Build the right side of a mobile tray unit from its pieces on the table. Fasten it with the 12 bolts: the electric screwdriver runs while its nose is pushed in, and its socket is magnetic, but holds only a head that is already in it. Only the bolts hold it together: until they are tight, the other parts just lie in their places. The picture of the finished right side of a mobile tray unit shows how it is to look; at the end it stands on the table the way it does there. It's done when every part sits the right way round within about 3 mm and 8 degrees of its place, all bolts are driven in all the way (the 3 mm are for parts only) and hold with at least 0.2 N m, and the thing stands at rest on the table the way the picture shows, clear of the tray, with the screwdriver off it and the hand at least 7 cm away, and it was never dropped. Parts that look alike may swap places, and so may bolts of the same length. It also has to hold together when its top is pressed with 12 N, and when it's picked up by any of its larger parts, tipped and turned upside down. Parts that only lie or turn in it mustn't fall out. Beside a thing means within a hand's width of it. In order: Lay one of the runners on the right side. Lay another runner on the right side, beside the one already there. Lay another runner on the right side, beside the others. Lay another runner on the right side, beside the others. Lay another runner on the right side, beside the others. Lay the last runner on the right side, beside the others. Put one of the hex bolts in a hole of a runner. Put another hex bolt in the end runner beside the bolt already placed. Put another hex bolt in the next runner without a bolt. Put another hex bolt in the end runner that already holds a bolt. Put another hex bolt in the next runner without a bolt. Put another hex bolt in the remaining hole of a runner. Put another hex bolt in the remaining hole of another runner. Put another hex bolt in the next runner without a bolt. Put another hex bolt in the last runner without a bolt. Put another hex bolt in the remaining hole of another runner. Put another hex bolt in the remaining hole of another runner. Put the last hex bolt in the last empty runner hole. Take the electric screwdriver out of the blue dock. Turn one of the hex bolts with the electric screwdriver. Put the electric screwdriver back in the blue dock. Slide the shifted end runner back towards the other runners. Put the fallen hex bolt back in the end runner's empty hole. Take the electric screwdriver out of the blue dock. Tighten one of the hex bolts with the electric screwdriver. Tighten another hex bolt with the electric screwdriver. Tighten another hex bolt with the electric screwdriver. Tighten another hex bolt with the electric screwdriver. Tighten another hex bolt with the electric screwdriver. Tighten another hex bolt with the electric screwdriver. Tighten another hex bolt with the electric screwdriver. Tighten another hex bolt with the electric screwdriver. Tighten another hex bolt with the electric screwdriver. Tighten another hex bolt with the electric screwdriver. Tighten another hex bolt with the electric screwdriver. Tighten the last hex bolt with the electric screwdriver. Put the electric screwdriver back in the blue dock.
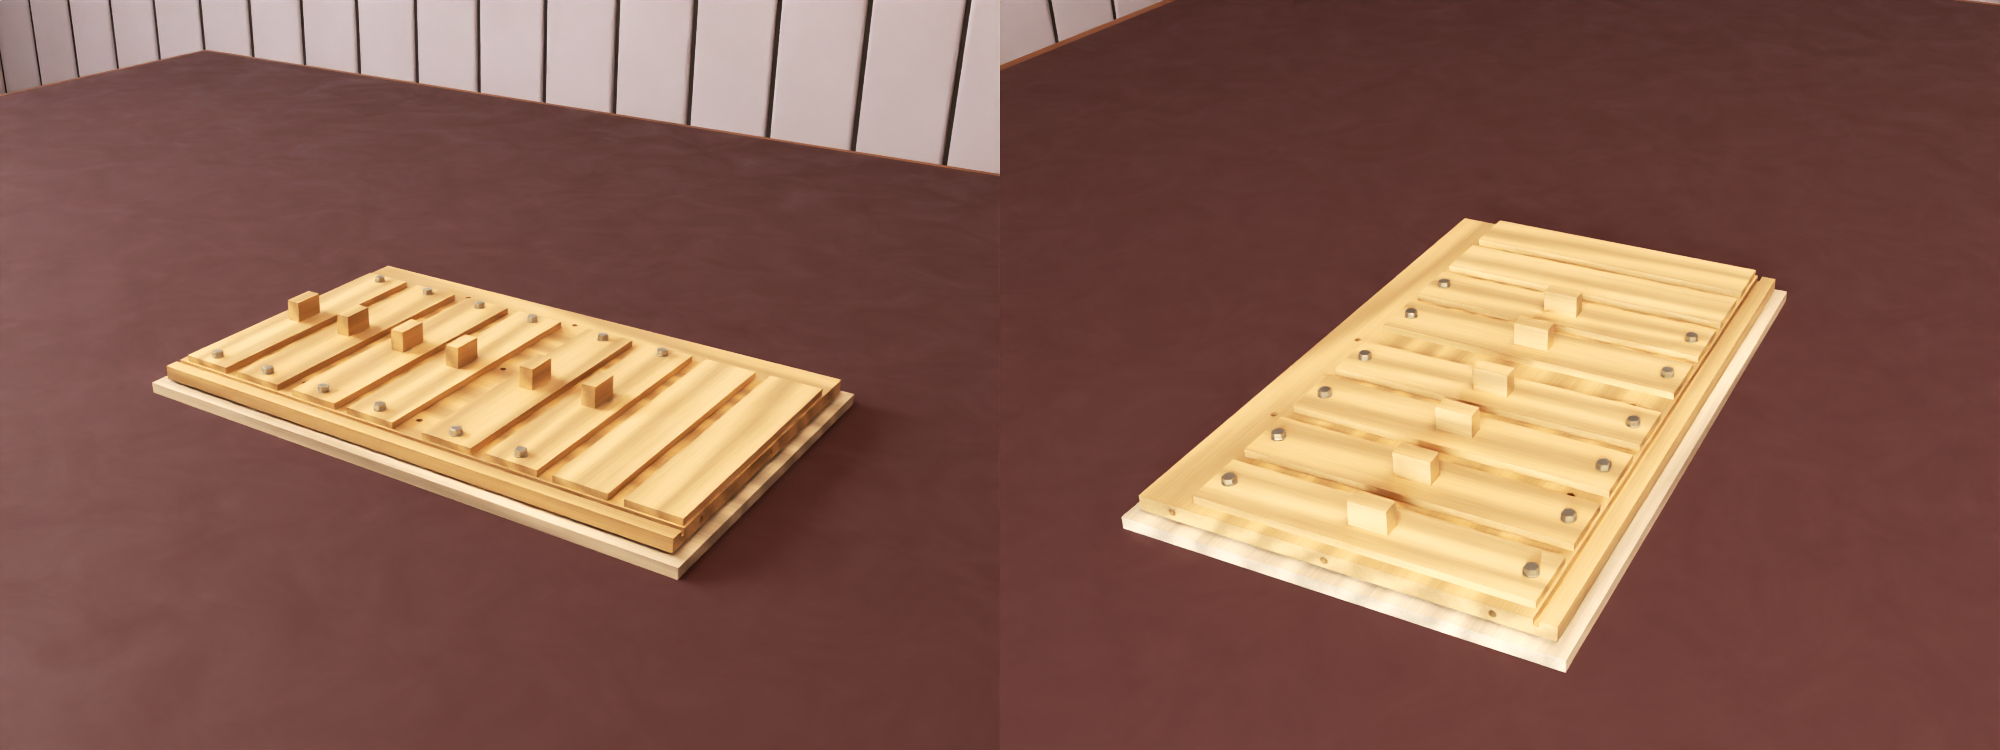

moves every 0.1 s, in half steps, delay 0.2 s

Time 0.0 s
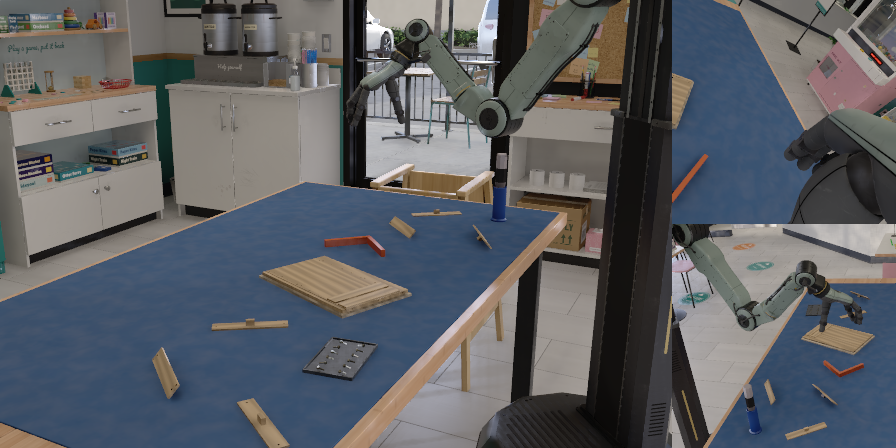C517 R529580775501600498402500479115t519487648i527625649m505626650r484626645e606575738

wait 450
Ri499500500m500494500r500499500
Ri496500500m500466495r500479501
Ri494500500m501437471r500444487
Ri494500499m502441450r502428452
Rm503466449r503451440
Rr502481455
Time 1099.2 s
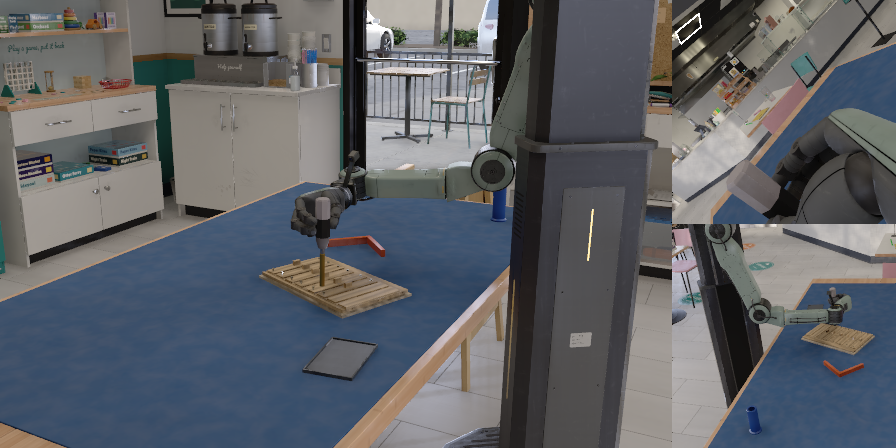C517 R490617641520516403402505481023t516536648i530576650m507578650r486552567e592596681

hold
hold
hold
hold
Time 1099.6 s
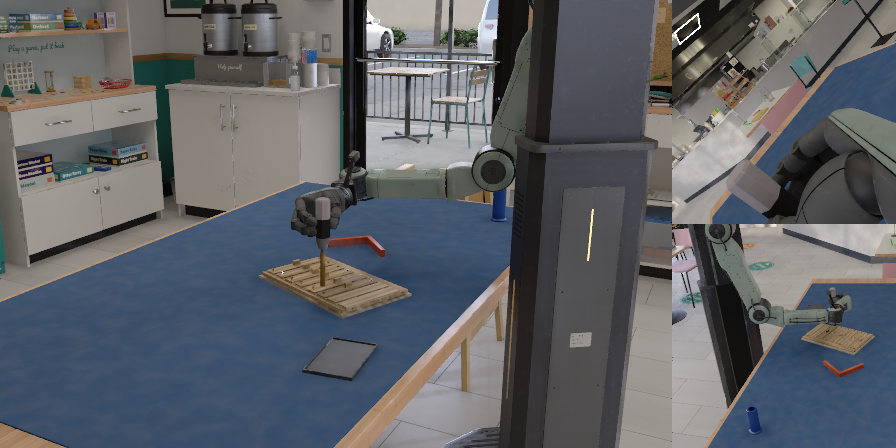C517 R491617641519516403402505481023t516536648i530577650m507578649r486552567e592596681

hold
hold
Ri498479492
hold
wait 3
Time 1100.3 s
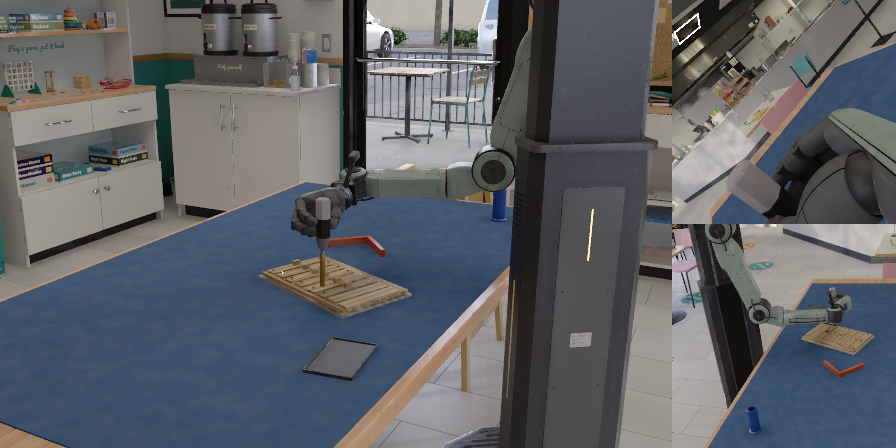C517 R491617641519516403402506481023t516535648i530576650m507578649r486552567e592596681

hold
Rt507539484
hold
hold
hold
Rm500480491
Rt508539484
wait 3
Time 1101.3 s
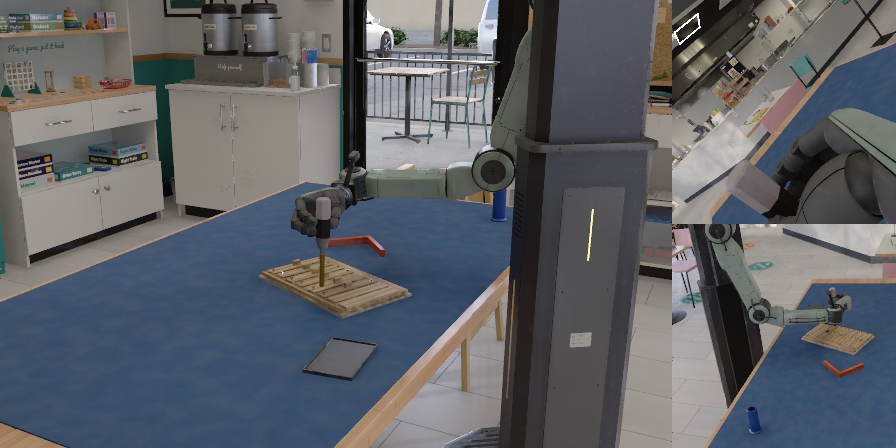C517 R491617641519516403402506481023t516535648i530576650m508578649r486552567e592596681

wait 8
Rt508539484
hold
hold
hold
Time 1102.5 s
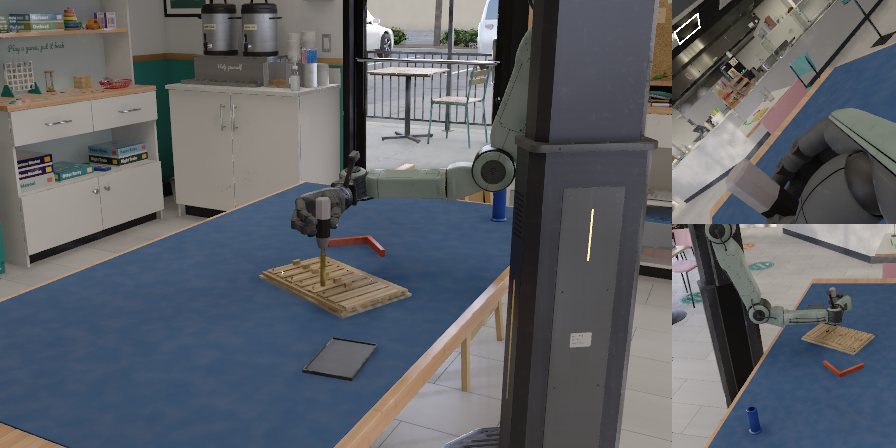C517 R491617641519516403402506481023t517535648i530576650m509578649r486552567e592596681

Ri497479492m499481492
hold
hold
hold
hold
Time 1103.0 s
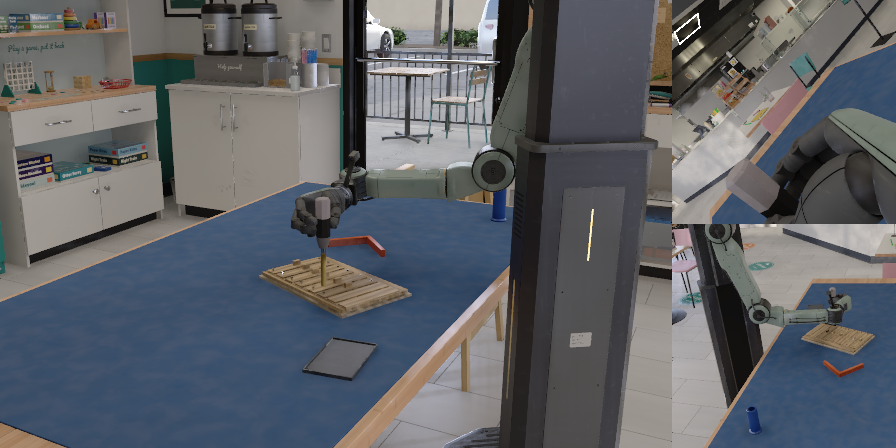C517 R491617641519516403402506481023t518535648i530576650m509578649r486552567e592596681

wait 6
R500502500t506540483i498480493
R500510500
R500512500
R500506500
Ri496481493
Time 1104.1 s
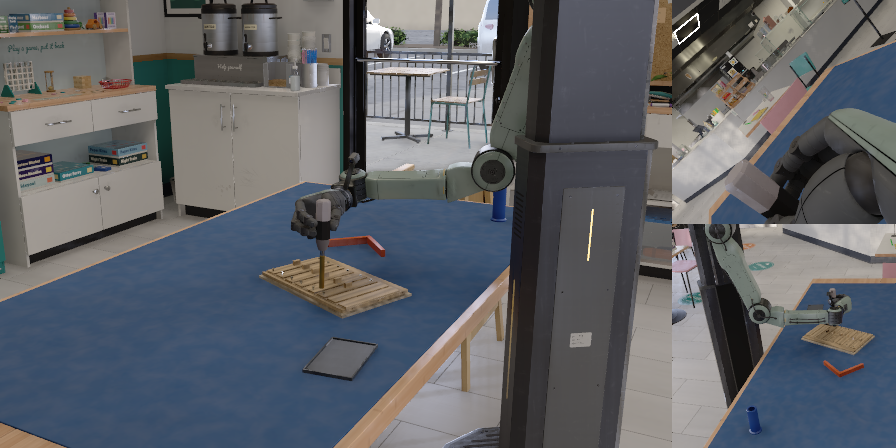C517 R490619641519516403402506481023t517535648i532576650m510578650r486552567e592596681

hold
hold
hold
hold
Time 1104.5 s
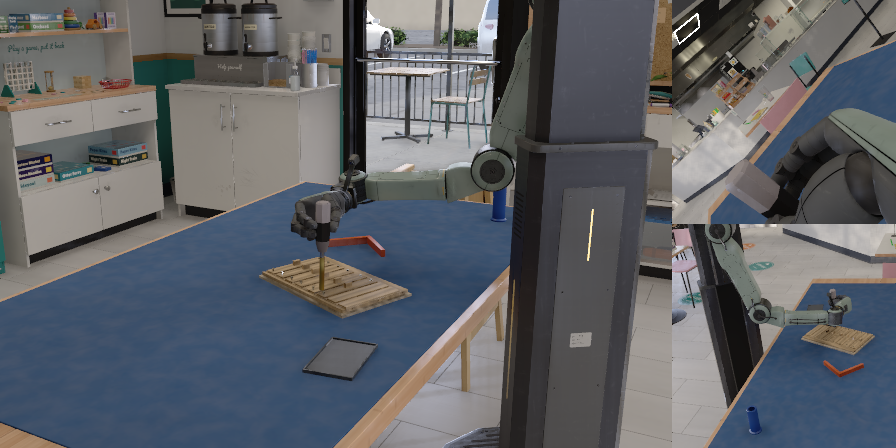C517 R490619641519516403402505481023t517535648i530576650m510578650r486552567e591596681

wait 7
R503500501
R506500504
R507498505
hold
hold
hold
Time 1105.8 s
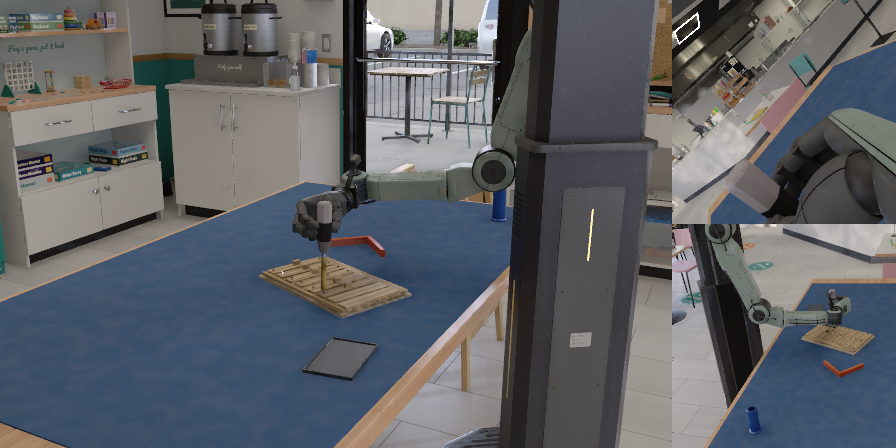C517 R491619641519516403402506481023t517535648i530576650m510578650r486552567e592597681

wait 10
R502500499
hold
R502502499
R500504500
R501506502
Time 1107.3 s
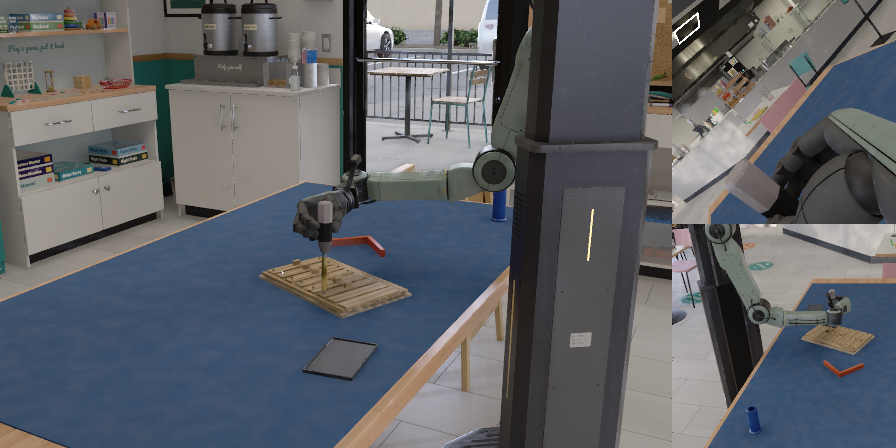C517 R492619641519516403402506481023t517535648i530576650m510578650r486552567e593597681

R501504502
hold
hold
hold
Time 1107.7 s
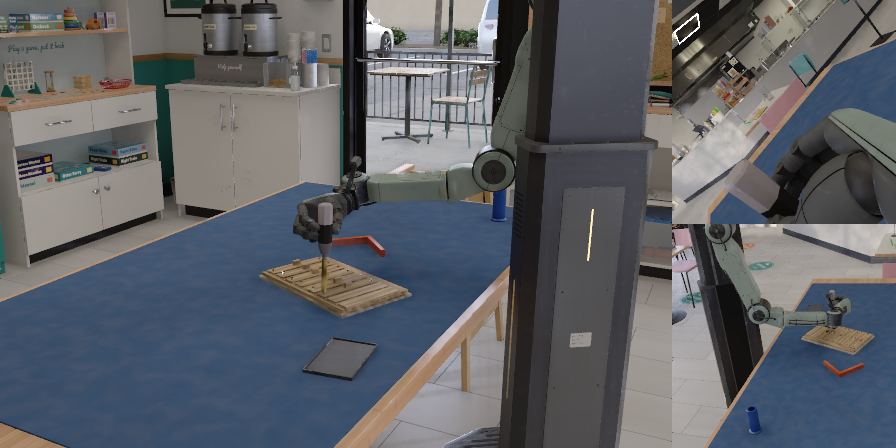C517 R492620641519516403402505481023t517535648i530576650m510578650r486552567e592596681

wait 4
R500504500
R500506500
hold
R500506500
hold
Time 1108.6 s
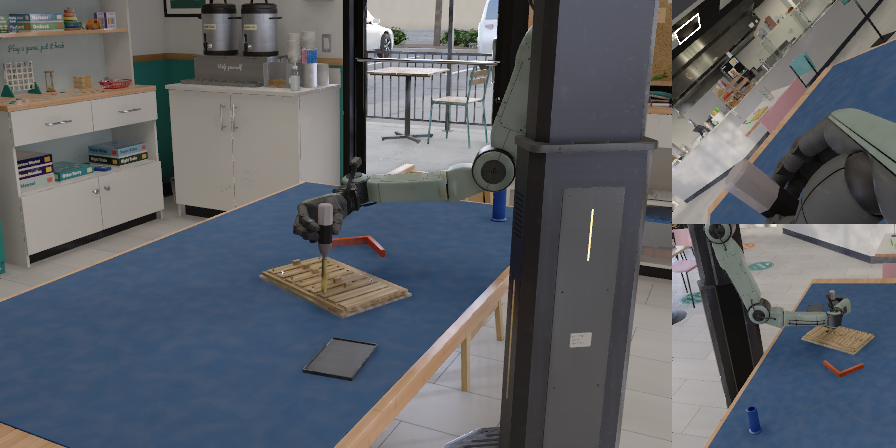C517 R492621641519516403402505481023t517535648i530576650m510578650r486552567e592596681

R500506500
hold
R502506499
R502506499
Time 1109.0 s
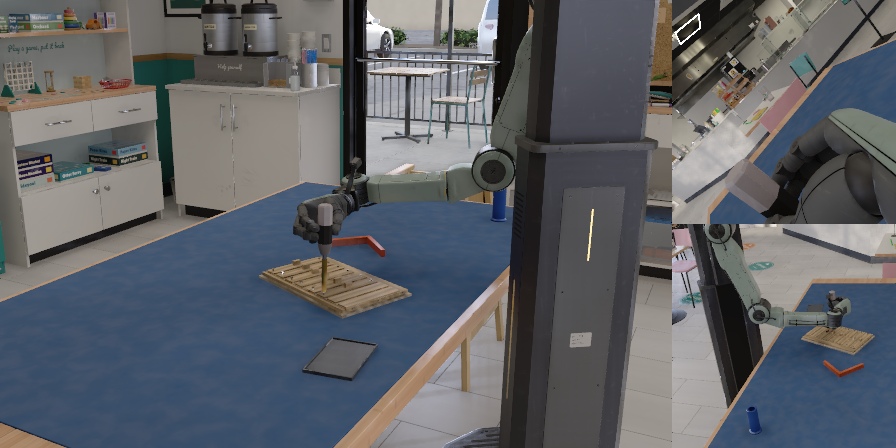C517 R492621641519515403402505481023t518535648i531576650m510578650r486552567e592596681

R500506500
R500508500
Rt506538484i497479492
hold
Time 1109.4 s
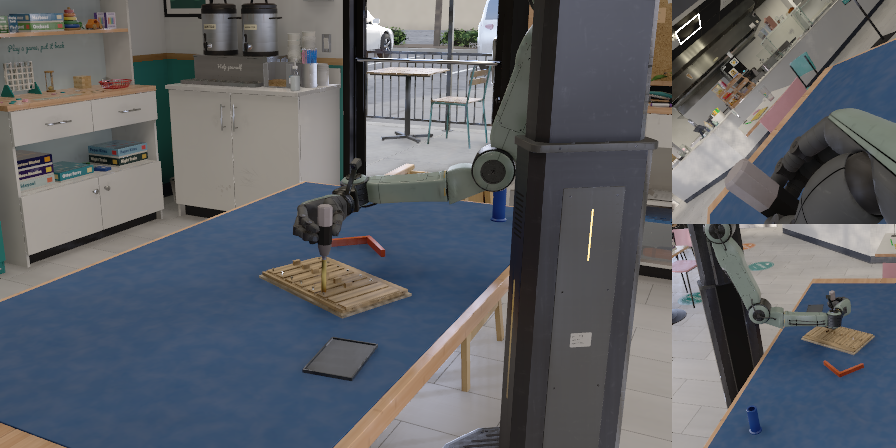C517 R491621641519516403402505481023t518536648i531577650m510579650r486552567e592596681

hold
R502508499m497480491
Ri497478492m497479490
R505508502
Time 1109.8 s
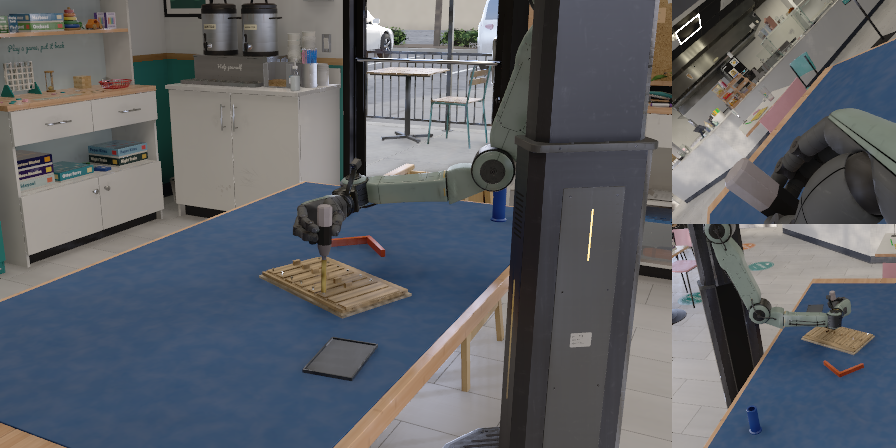C517 R491621641519516403402505481023t518537648i531578650m510580650r486552567e592596681

R504508500
Rt505538484
Rm498480491
R501508497
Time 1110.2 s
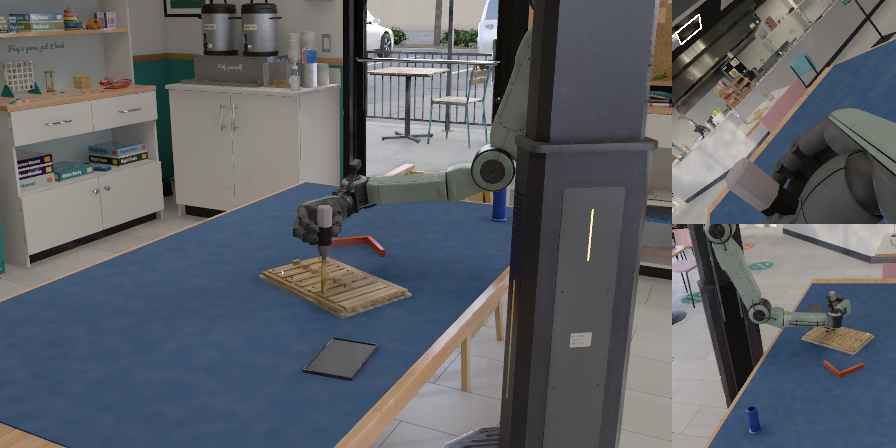C517 R492622641519515403402505481023t518536648i531577650m509579650r486552567e592596681

R502508499
hold
R502508499
R502510499
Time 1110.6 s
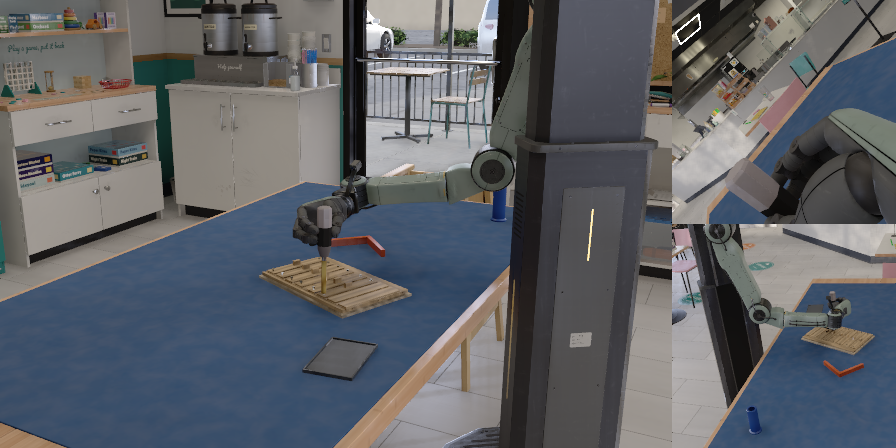C517 R491622641519515403402505481023t518536648i531577650m508579650r486552567e591596681

hold
hold
Rt505538484
hold
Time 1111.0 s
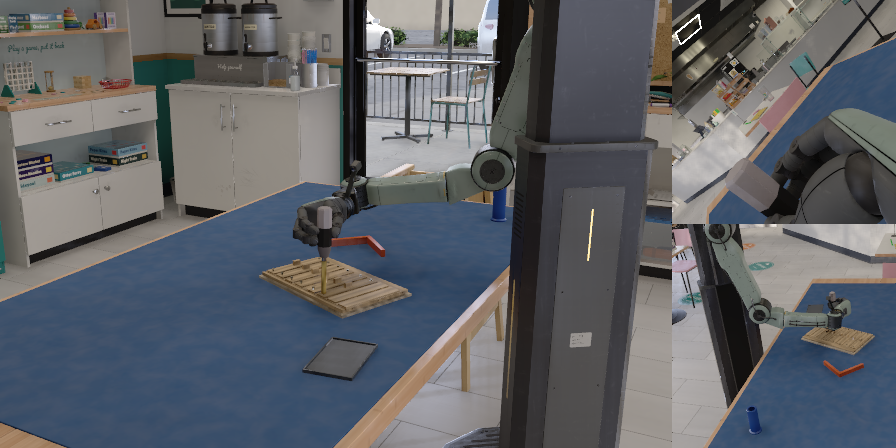C517 R491623641519515403402505481023t518536648i531577650m508579650r486552567e591596681

R502508499
hold
R502508499
hold
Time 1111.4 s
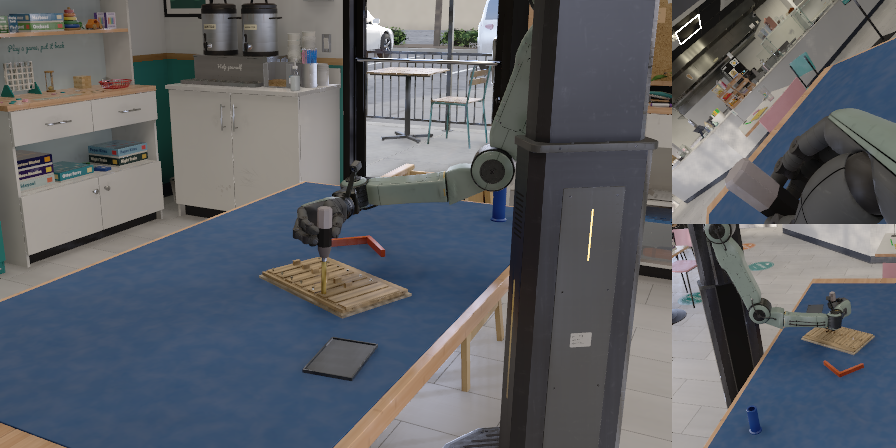C517 R491623641519515403402505481023t518536648i531577650m508579650r486552567e591596681

R502510499t504538484
hold
R502508499
hold
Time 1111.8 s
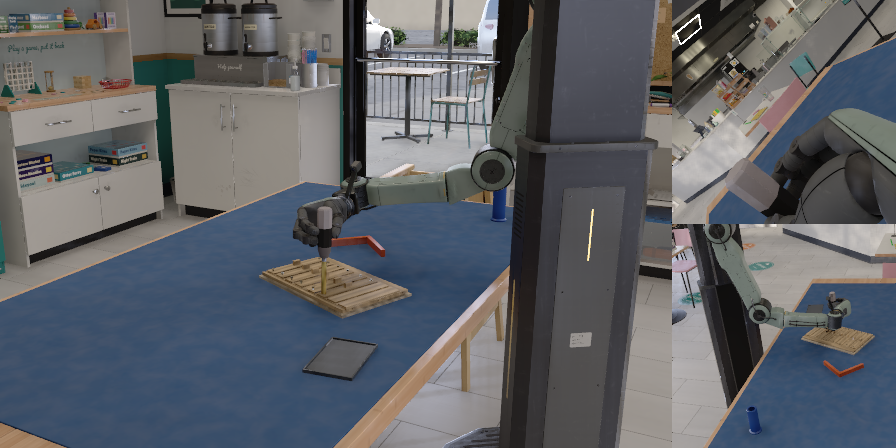C517 R491623641519515403402505481023t518536648i531577650m508579650r486552567e591596681

hold
hold
hold
hold
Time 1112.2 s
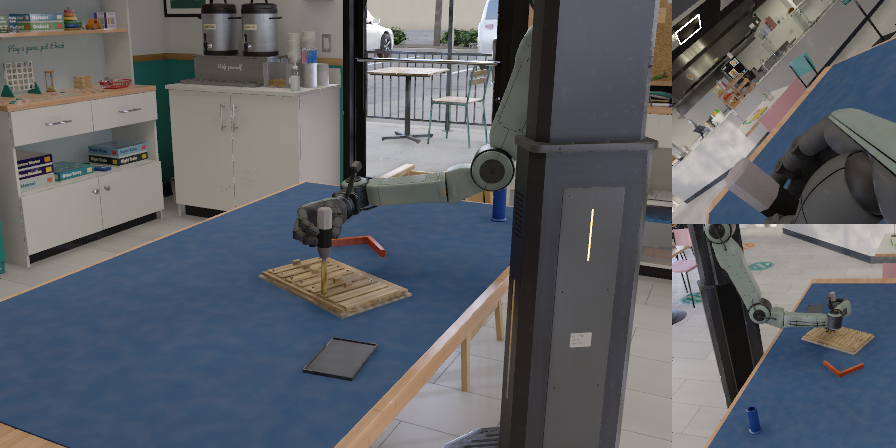C517 R491623641519515403402505481023t518536648i531577650m508579650r486552567e591596681

R502510499
hold
hold
Rt504536485i496477491m499478490
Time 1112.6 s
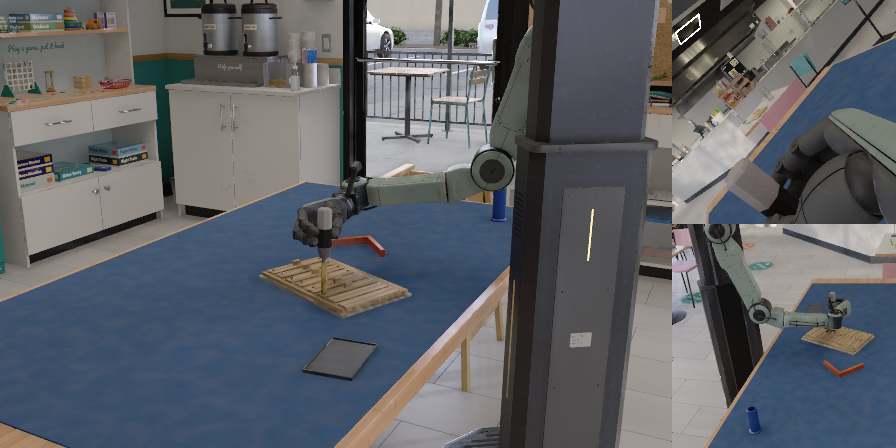C517 R491623641519515403402505481023t518536648i531577650m508579650r486552567e591596681

Ri496478492
hold
Rt504538484
hold
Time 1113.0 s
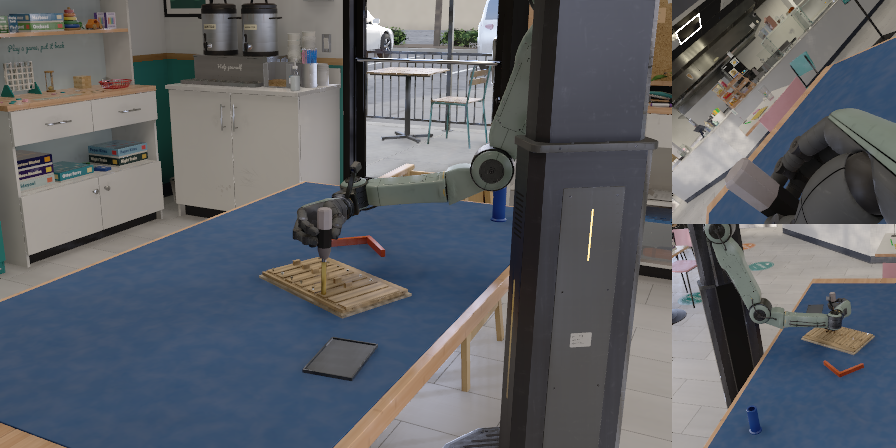C517 R491623641519515403402505481023t518536648i531577650m509579650r486552567e591596681

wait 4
Rt503538484
hold
hold
Rm498480491
hold
hold
hold
R498508505496500497500
R491508513489500492500
R484510521484500485500
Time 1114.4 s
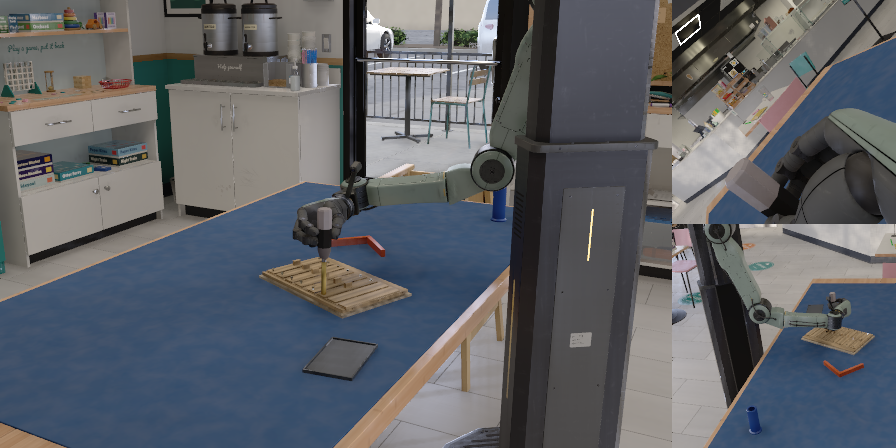C517 R491623641519515403402505481023t517536648i530577650m508579650r486552567e591596681

R479512526480498481500
R478516528476498478500
R477518531476500478500
R480516527480500481500
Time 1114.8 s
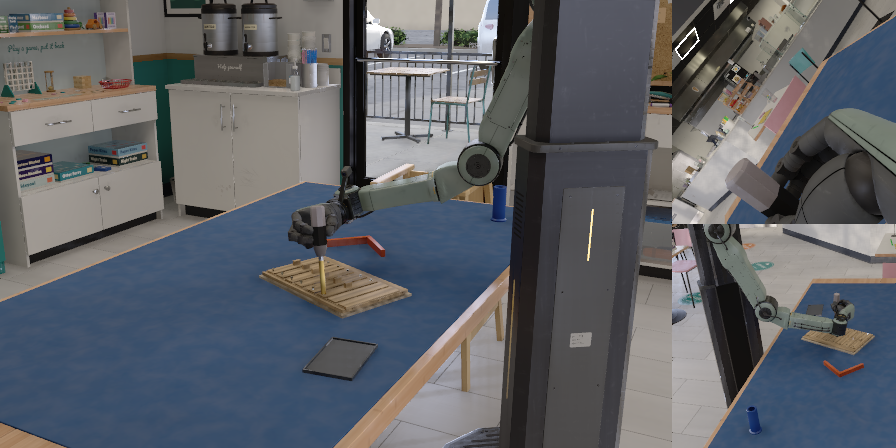C517 R488624646521498402403512479023t517536648i530577650m508579650r486552567e584594684

R487512519485500487500
R494506510492500493500
R499496503498500496500m499480492
R502488499
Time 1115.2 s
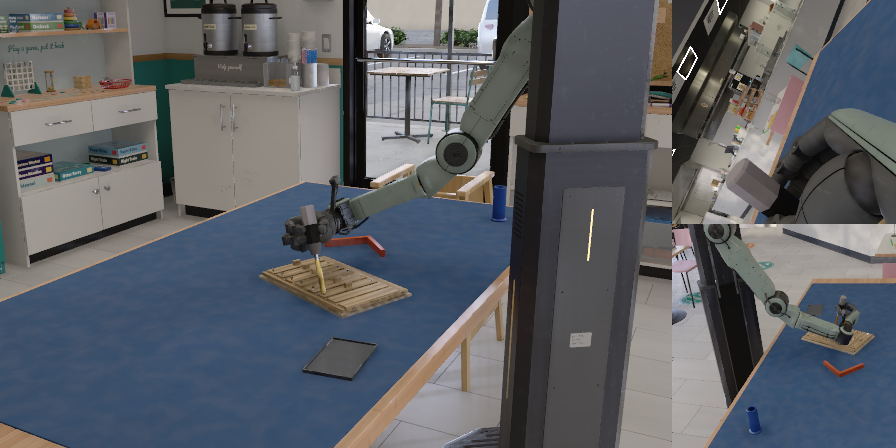C517 R484625652520481404405520477023t517536648i530577650m508579650r486552567e572588689

R503482496505500502500
R504476494510500506500
R505470491516500510500
R506470488520500515500
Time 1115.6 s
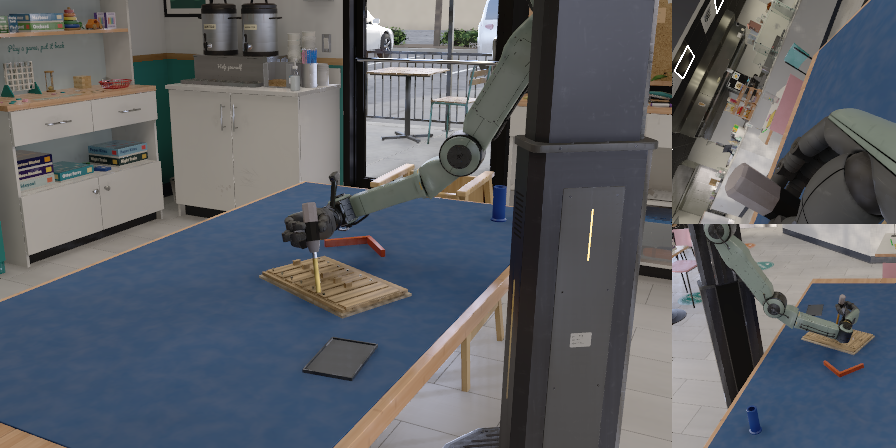C517 R484623651520484403405520477022t514536648i530576650m509580650r486552567e575589689

R503478488523500516500t508538485
R502484490523500516500
R501488493522500514500
R500492496517498512500t509538484i498481493
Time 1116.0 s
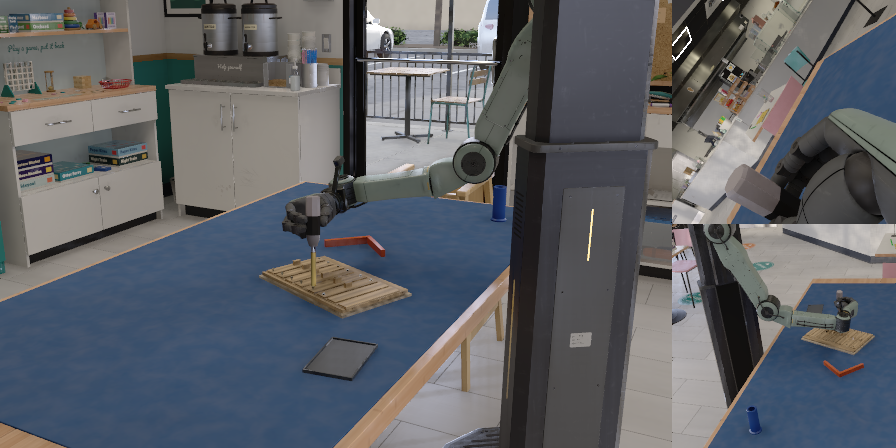C517 R485618649520503402403514480022t513536648i530575649m509580650r486552567e582593686

R499494498511498508500
R497496499506500504500m498479491
R500498500
hold
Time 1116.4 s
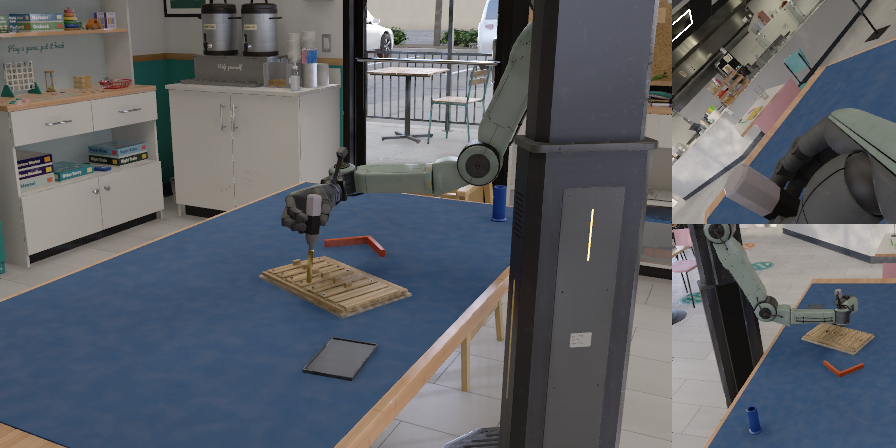C517 R485617648520516403402509481023t514535648i531575649m509579650r486552567e584594685

Rt509539484
hold
Rm499480491
hold
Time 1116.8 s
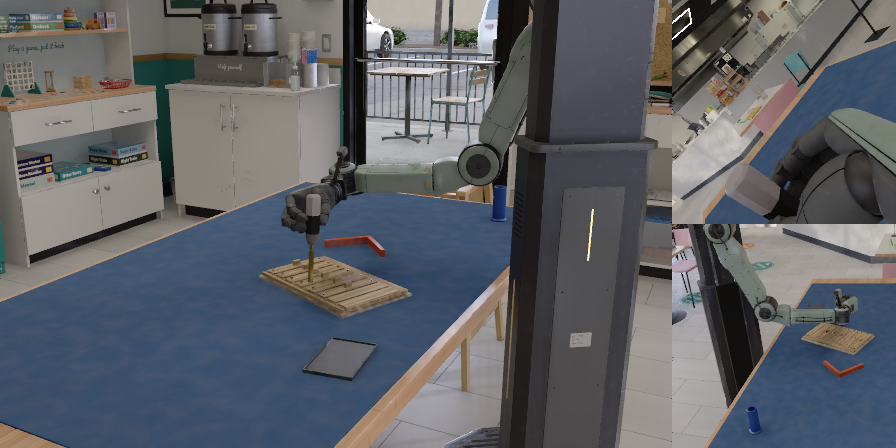C517 R485617648520516403402509481023t515535648i531575650m508579650r486552567e585594684

hold
hold
Ri497480493
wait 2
Ri497480492
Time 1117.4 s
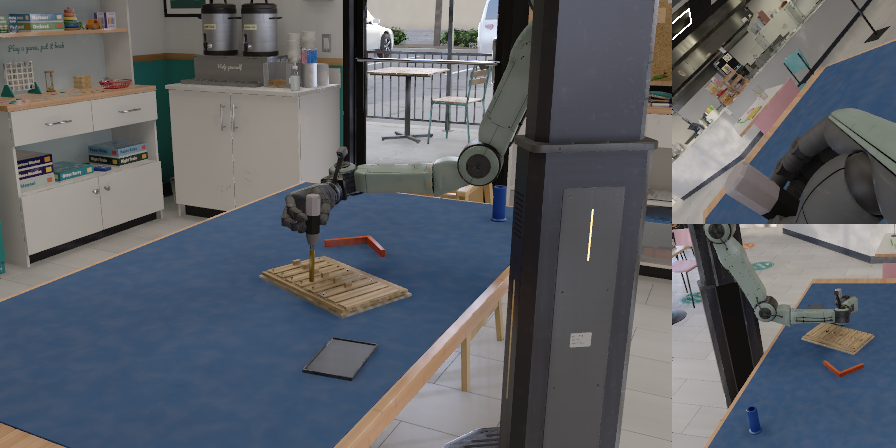C517 R485617648520516403402509481023t516535648i531575650m509579650r486552567e585594684

hold
hold
hold
hold
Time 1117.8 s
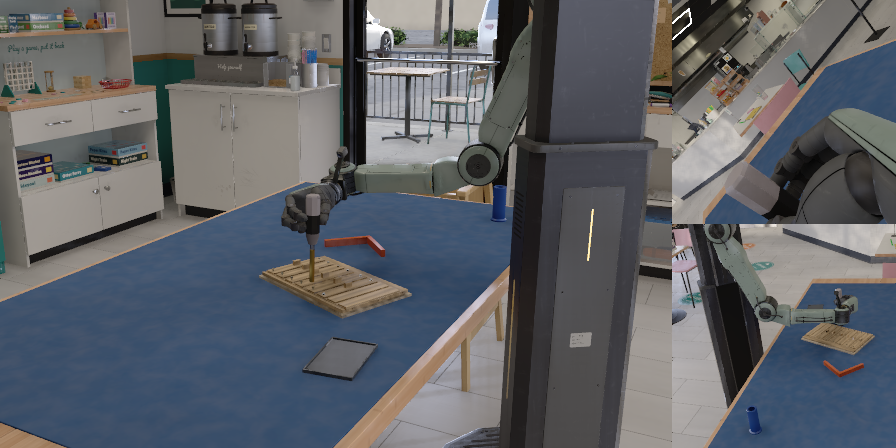C517 R485617648520516403402509481023t516535648i531575650m509579650r486552567e585594684

hold
hold
Rt508540484
hold
hold
Rt509540483
Rm499481492
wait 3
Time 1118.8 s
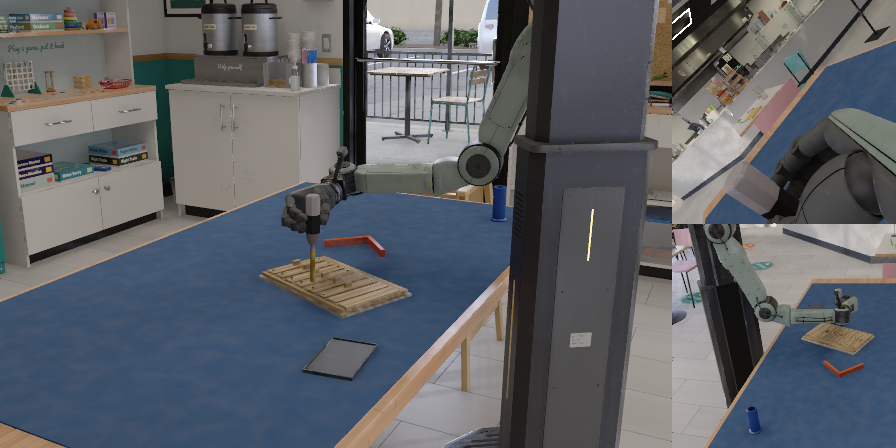C517 R485617648520516403402509481023t516535648i531575649m509578649r486552567e585594684

Ri496480492
hold
hold
hold
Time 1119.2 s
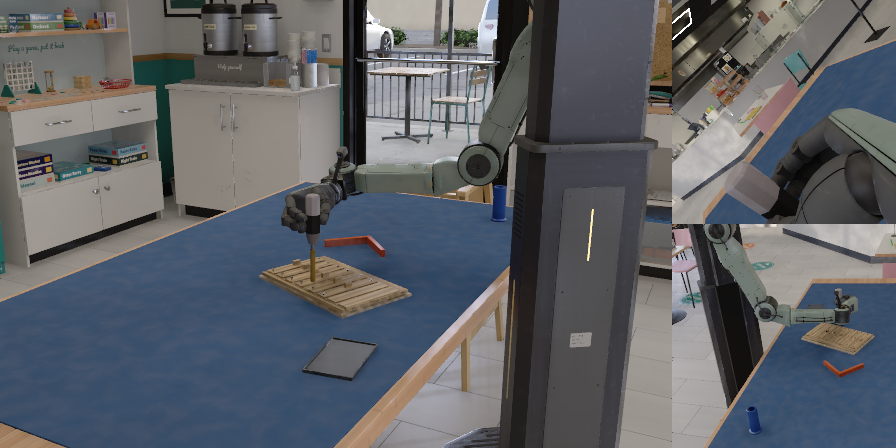C517 R485617648520516403402509481023t517535648i530576649m509578649r486552567e585594684

Rm499482492
hold
hold
Ri498480493
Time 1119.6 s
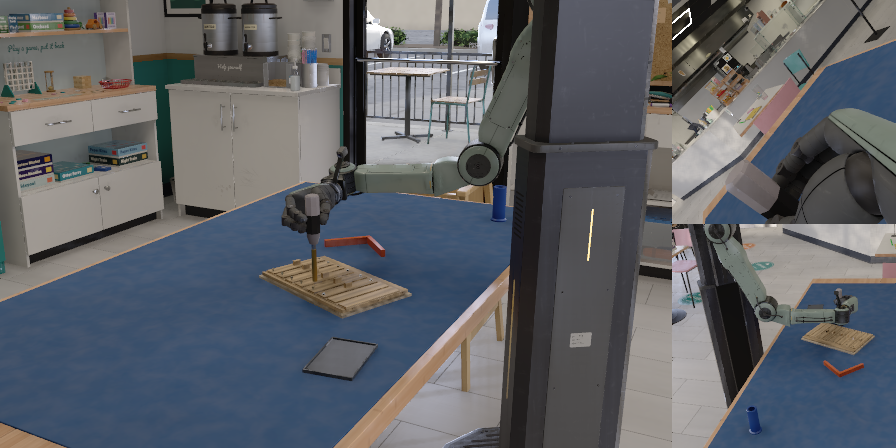C517 R485617648520516403402509481023t517535648i529576649m509578649r486552567e585594684

hold
hold
Rt507540483
hold
hold
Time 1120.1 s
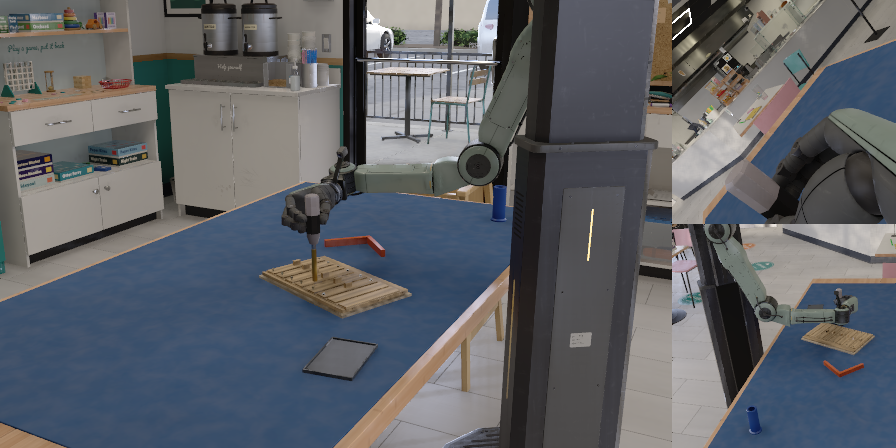C517 R485617648520516403402509481023t517535648i529576650m510578649r486552567e585594684

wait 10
R499500498i499480493m498481492
R494508496
R489514496
Ri497481493
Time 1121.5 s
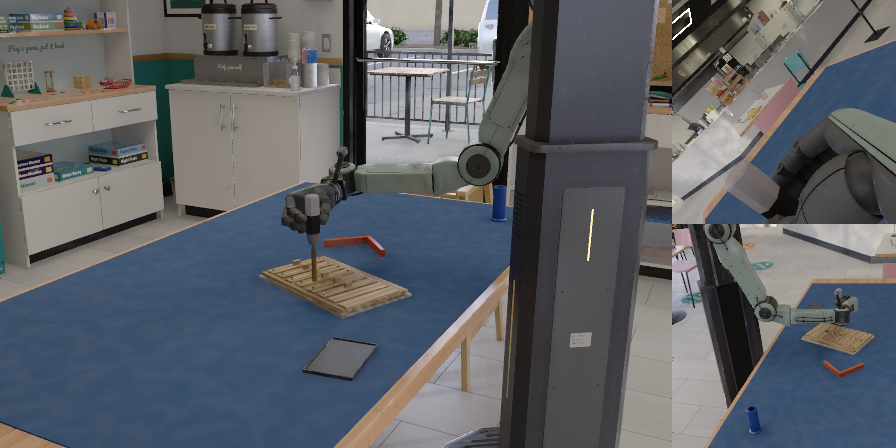C517 R485617648520516403402509481023t517535648i530576650m510578649r486552567e584594684

hold
hold
hold
R500500500
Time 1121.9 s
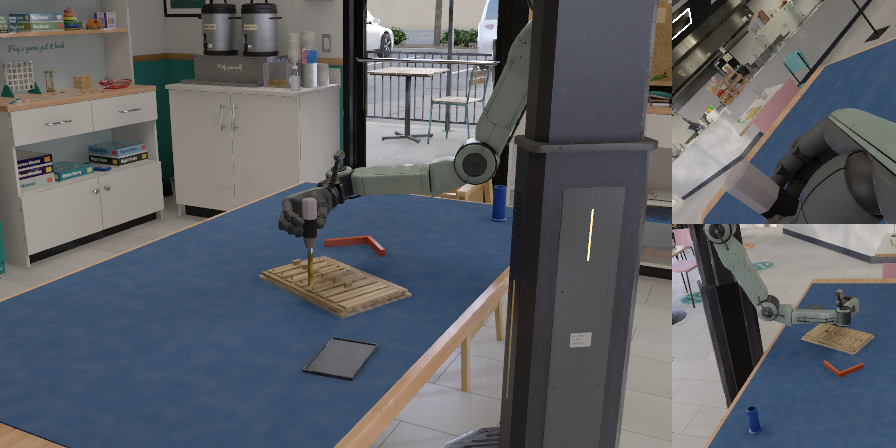C517 R483619647520516403402509481023t517535648i531576650m509578650r486552567e583593685

hold
hold
hold
hold
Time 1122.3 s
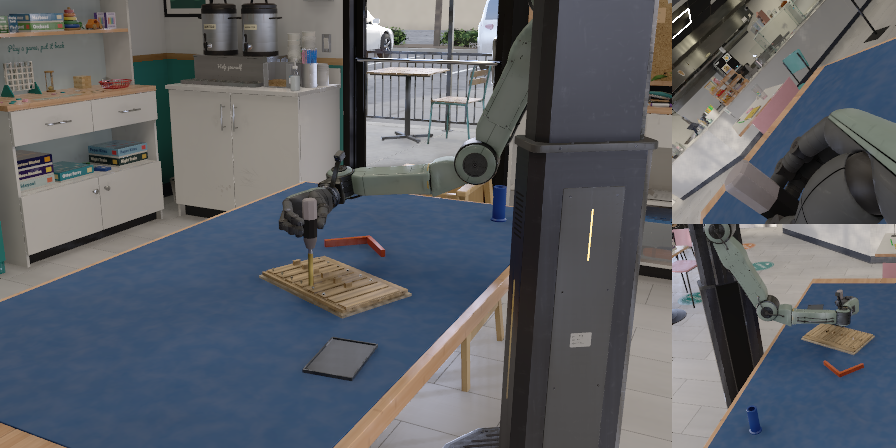C517 R483619647520516403402509481023t517535648i530576650m509578650r486552567e583593685

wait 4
R503498501
R508498503
R509498505
hold
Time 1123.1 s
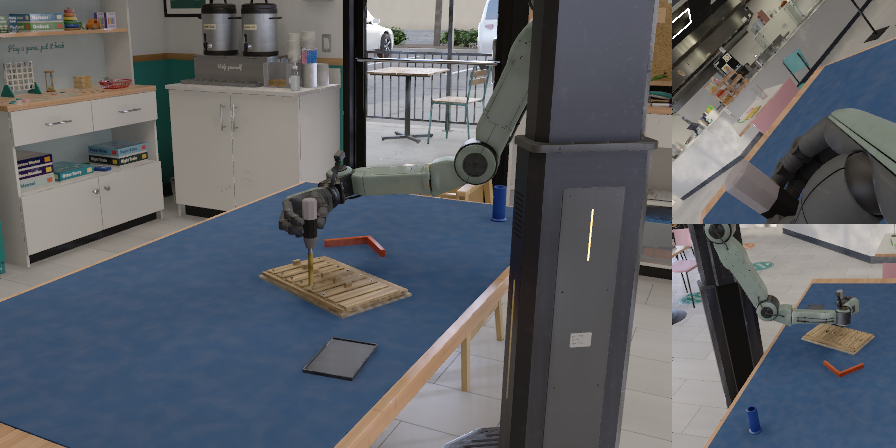C517 R483619647520516403402509481023t517535648i530576650m509578650r486552567e583593685

hold
hold
hold
hold
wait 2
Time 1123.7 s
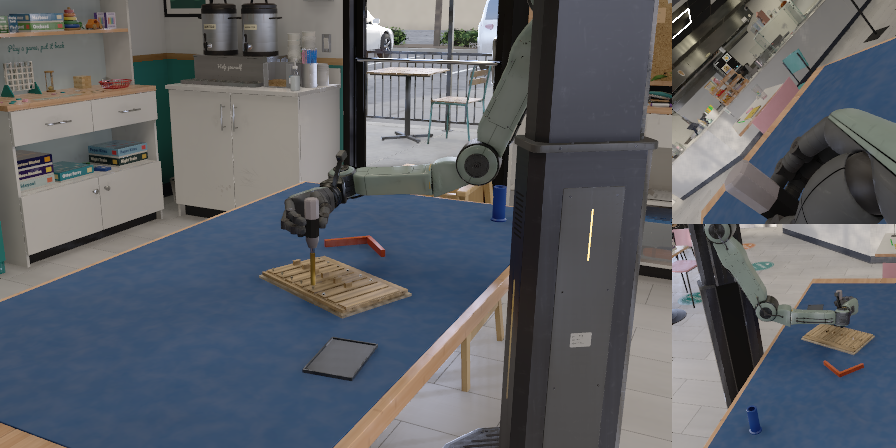C517 R484619648520516403402509481023t517535648i530576650m509578650r486552567e584593685

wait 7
R501502502
R501504502
R500506500
R502506499
hold
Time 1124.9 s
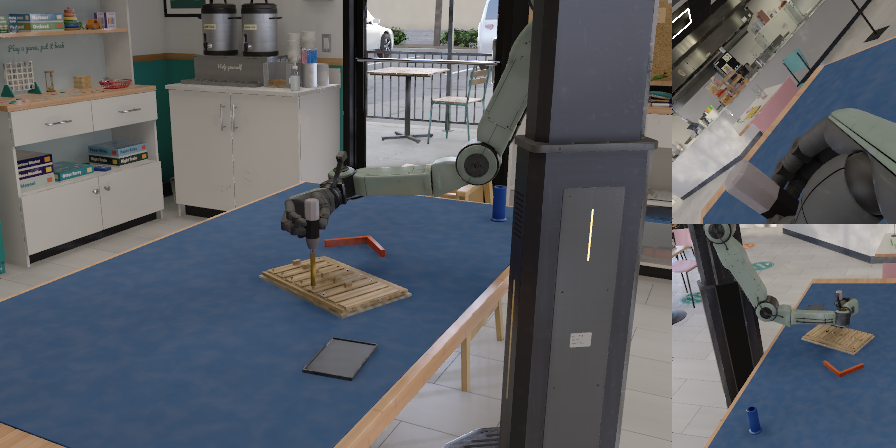C517 R484620648520516403402509481023t517535648i530576650m509578650r486552567e584593685

hold
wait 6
R500502500
R500504500
R500506500
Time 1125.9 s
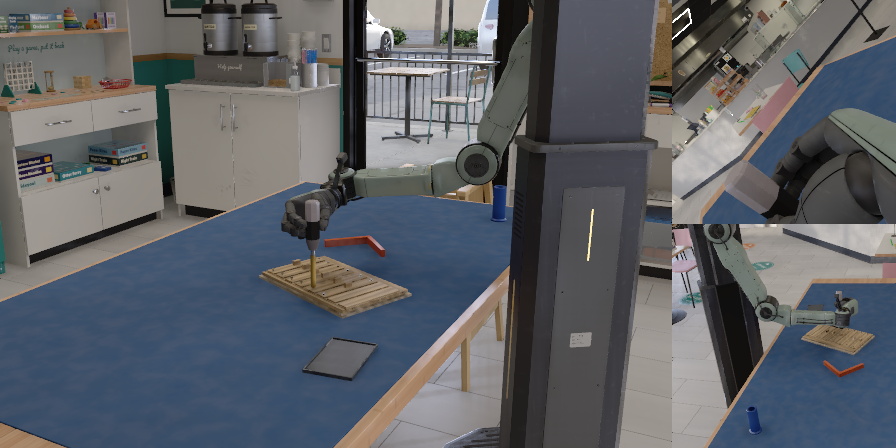C517 R484620648520516403402509481023t517535648i530576650m509578650r486552567e584593685

R500508500
hold
R500506500502500499500
hold
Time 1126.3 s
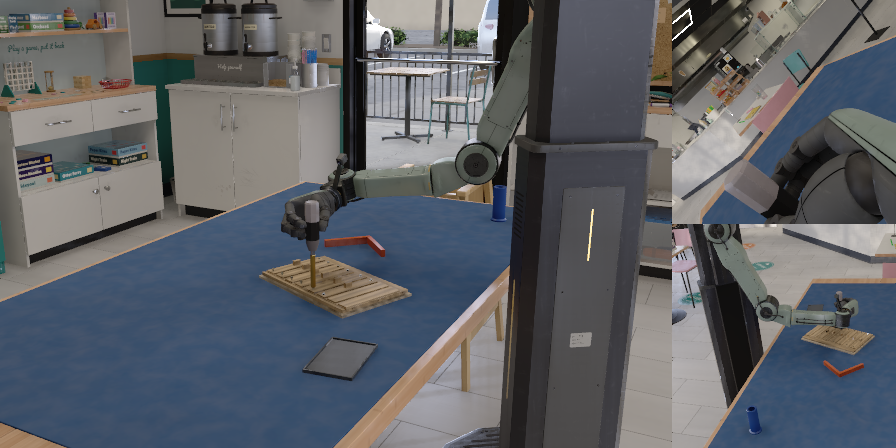C517 R484621648520516403402509481023t518535648i531576650m510578650r486552567e583593685

R502506499
R502508499
Rt506540483
hold
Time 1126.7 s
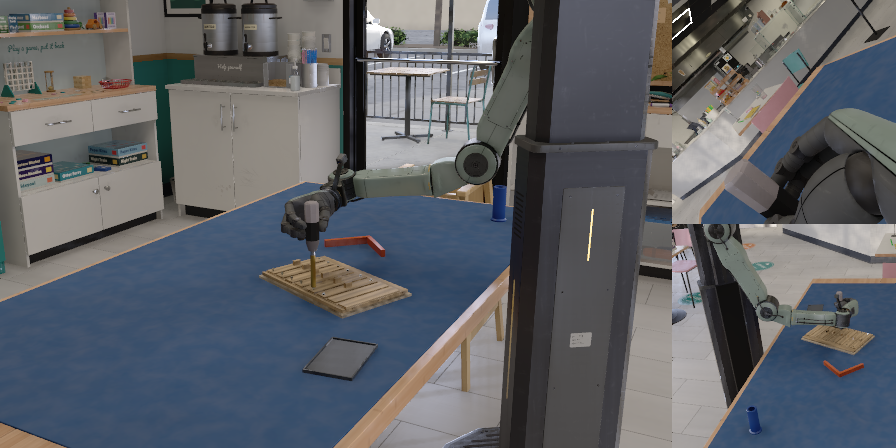C517 R484621648520516403402509481023t518535648i531576650m510578650r486552567e583593685

hold
R500508500
hold
hold
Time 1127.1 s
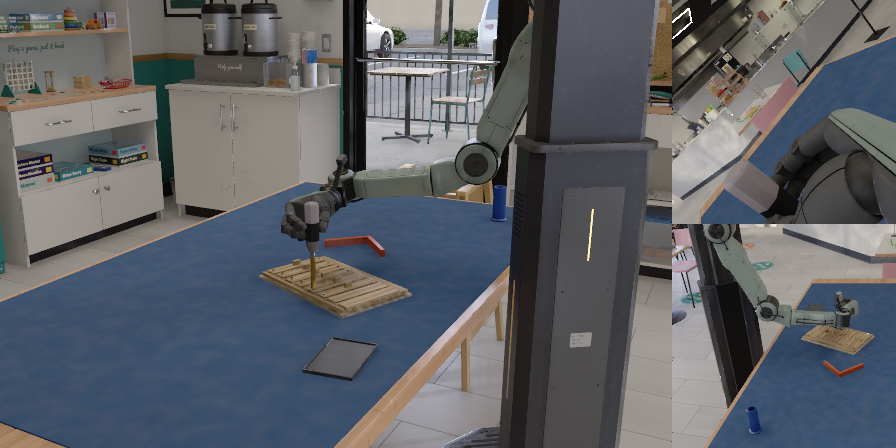C517 R484622648520516403402509481023t518535648i531576650m510578650r486552567e583593685

R502506499
R502508499
Rt505540483
hold
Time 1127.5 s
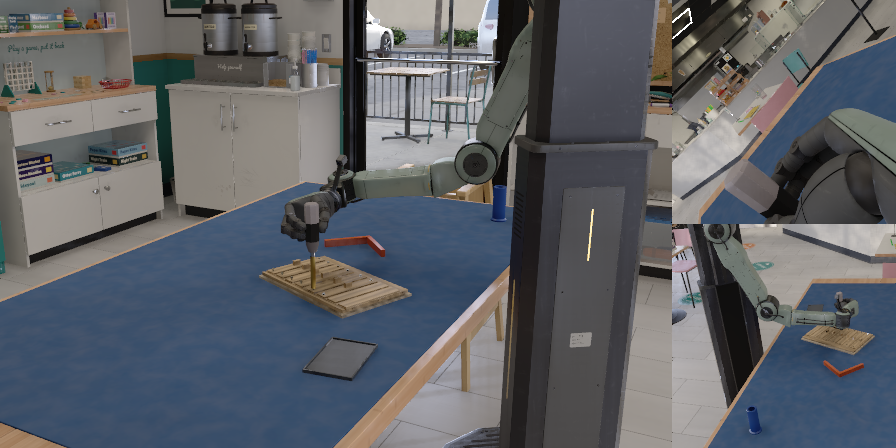C517 R484622648520516403402509481023t518535648i531576650m510578650r486552567e583593685

R502508499
hold
hold
R500508500
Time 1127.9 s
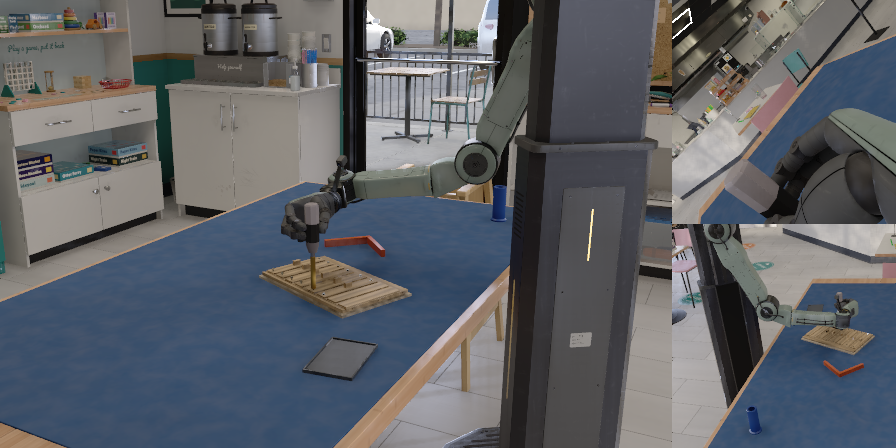C517 R484622648520516403402509481023t518535648i531576650m510578650r486552567e583593685

hold
R502508499
hold
R502508499
